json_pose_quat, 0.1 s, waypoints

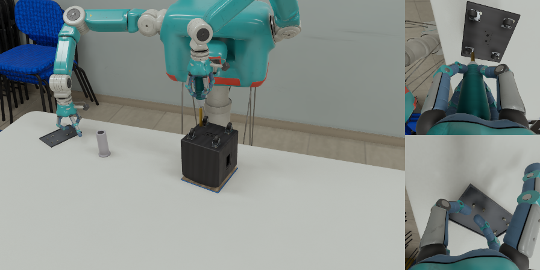R 284 -591 785, 0 0 -100, 79 -62 0, 11, tips 0 -12 111, 95 0 109, 0 12 111, -96 0 109. L 395 6 1067, 0 0 -100, 79 62 0, 26, tips 0 20 122, 20 0 122, 0 -20 122, -21 0 122. Base. Camera 1589 264 1693, -82 -17 -55, -20 98 -1
{"right": {"position": [0.284, -0.591, 0.785], "rotation": [0.002, 0.899, 0.437, 0.000], "gripper": 0.011, "thumb": [0.000, -0.012, 0.111], "index": [0.095, 0.000, 0.109], "middle": [0.000, 0.012, 0.111], "ring": [-0.096, 0.000, 0.109]}, "left": {"position": [0.395, 0.006, 1.067], "rotation": [0.001, 0.438, 0.899, 0.001], "gripper": 0.026, "thumb": [0.000, 0.020, 0.122], "index": [0.020, 0.000, 0.122], "middle": [0.000, -0.020, 0.122], "ring": [-0.021, 0.000, 0.122]}, "base": [0.000, 0.000, 0.000]}

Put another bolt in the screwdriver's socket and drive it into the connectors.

{"right": {"position": [0.284, -0.590, 0.779], "rotation": [0.001, 0.898, 0.440, 0.000], "index": [0.096, 0.000, 0.108], "ring": [-0.095, 0.000, 0.109]}, "left": {"position": [0.395, 0.006, 1.063], "rotation": [-0.002, 0.436, 0.900, -0.002], "gripper": 0.011, "thumb": [0.000, -0.009, 0.102], "index": [-0.021, 0.005, 0.087], "middle": [0.001, 0.019, 0.091], "ring": [0.020, 0.004, 0.086]}, "base": [-0.001, 0.000, 0.000]}
